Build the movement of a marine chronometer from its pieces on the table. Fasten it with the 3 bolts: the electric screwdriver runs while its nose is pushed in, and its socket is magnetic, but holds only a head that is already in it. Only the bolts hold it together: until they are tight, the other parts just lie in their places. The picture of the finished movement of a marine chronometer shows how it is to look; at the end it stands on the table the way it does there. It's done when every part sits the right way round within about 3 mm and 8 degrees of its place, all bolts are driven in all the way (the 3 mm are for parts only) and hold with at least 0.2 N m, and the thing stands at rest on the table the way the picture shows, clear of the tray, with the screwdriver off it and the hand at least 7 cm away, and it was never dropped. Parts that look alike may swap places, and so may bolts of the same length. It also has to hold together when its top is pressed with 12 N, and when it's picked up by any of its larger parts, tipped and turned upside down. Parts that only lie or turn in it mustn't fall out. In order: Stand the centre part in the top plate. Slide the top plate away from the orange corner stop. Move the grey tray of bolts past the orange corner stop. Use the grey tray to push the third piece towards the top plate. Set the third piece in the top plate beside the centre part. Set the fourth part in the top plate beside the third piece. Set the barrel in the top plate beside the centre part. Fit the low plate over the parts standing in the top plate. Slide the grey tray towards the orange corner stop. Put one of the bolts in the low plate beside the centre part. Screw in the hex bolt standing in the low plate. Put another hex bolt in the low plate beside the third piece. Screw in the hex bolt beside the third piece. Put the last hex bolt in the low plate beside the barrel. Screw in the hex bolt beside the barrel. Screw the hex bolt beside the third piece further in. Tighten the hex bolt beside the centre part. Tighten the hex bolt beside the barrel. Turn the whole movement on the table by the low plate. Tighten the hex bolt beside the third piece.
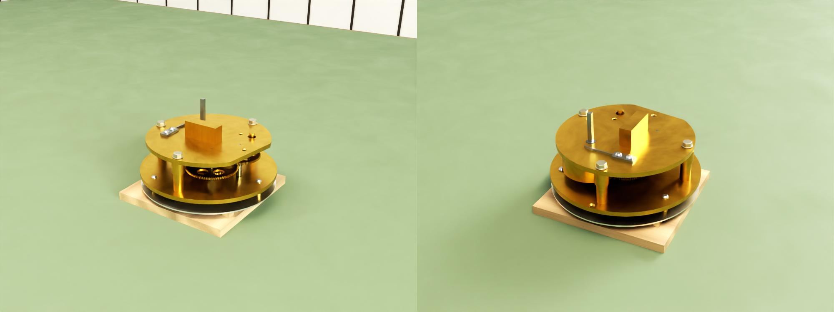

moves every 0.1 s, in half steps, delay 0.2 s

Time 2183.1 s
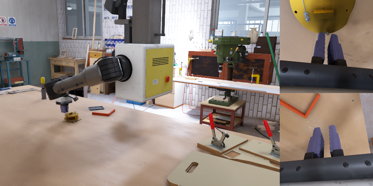C513 R456578709506599490579502561015e536550716 L370627650497600498450497413010e387569571

L500500486500394500500
L502500487500396500500
L505500490500412500500
L506500492500436500500
L504502496500464500500
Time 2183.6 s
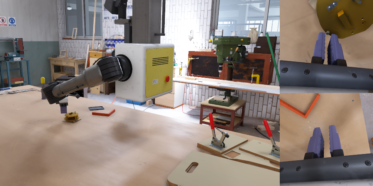C513 R456578709506599490579502561015e536550716 L372627645500600497543497410010e387573567

L501504499
L500504503
L500506503
hold
L500502500500500500497
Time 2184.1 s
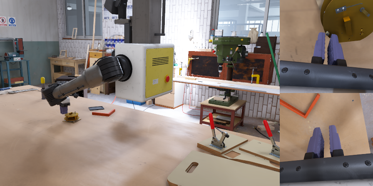C513 R456578709506599490579502561015e536550716 L373628644501600497562497421010e388576566

L499500499
hold
hold
L500500500500502500497
L499500501500520500500e496490504
